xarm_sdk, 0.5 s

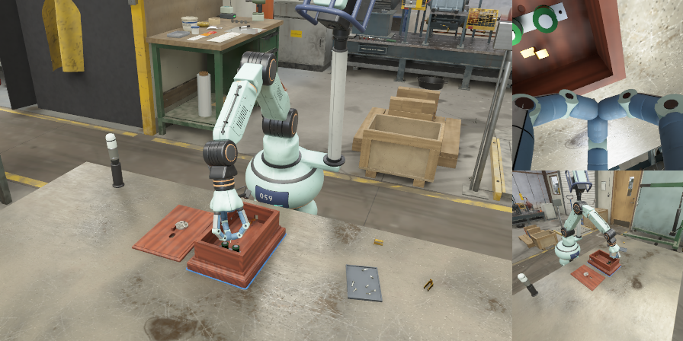R 588 86 134, 24 23 -94, 69 64 34, 0, tips 0 -8 132, 7 4 132, -7 4 132. Base. Camera 1561 565 907, -82 -34 -45, -39 92 2
arm.set_servo_cartesian([588.1, 85.9, 134.0, 160.4, -0.5, 132.8])
arm.set_gripper_position(0)
arm.move_thumb(0.0, -7.7, 132.2)
arm.move_index(7.0, 4.4, 131.9)
arm.move_middle(-6.7, 3.8, 131.7)
base.move(0.0, 0.0, 0.0)

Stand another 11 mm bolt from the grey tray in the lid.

arm.set_servo_cartesian([585.1, -32.3, 149.9, 160.5, -0.3, 131.4])
arm.move_thumb(0.0, -3.2, 129.2)
arm.move_index(0.9, 0.9, 127.4)
arm.move_middle(-0.2, 0.4, 126.8)
base.move(0.0, -0.1, 0.0)
